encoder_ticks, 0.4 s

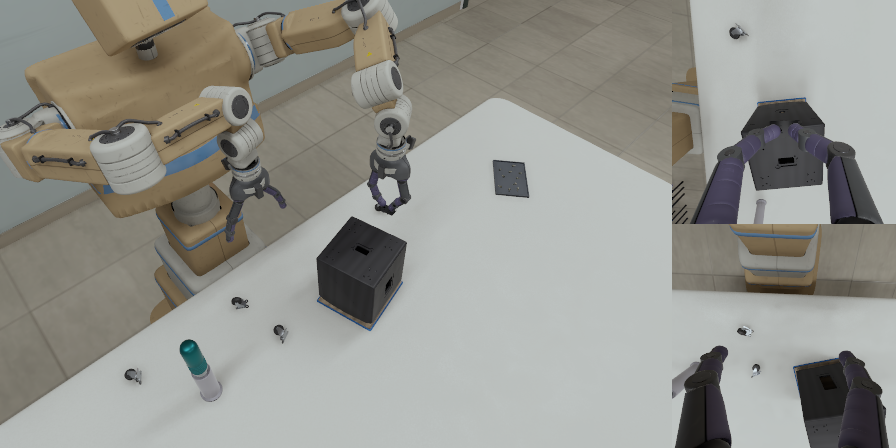R joints 109 -16 -90 90 -85 16 107, 282 32 206, 0 0 -100, 0 100 0, 126, tips 0 -74 146, 0 74 147. L joints 121 23 -121 81 -75 28 -23, 465 265 235, 3 0 -100, 98 21 3, 8, tips 0 13 146, 0 -12 147. Torso joints 487. Base. Camera 954 -311 1038, -49 43 -76, 67 74 -2
3283,1868,1019,3077,1084,2234,3265,126,0,-74,146,0,74,147,3419,2315,674,2975,1199,2362,1786,8,0,13,146,0,-12,147,487,0,0,2048

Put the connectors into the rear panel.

3283,1867,1019,3077,1084,2234,3265,126,0,-74,146,0,74,147,3390,2206,707,2898,1195,2374,1857,0,0,9,145,0,-6,144,487,0,0,2048
